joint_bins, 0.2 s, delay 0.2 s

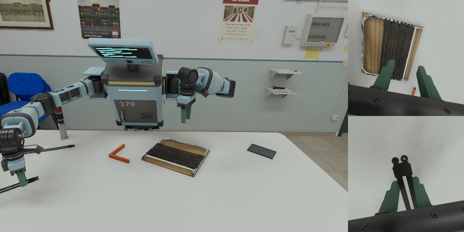R joints 111 36 -84 50 -96 86 -114, 657 -382 69, -1 0 -100, 79 61 -1, 27. L joints 127 60 -75 114 -77 109 119, 441 301 275, 0 0 -100, 89 -45 0, 44. Torso joints 374. Base. Camera 1328 234 654, -92 1 -38, 0 100 2

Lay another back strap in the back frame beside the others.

128 129 128 129 128 128 128 40 128 128 128 129 128 128 129 101 128 112 152 129
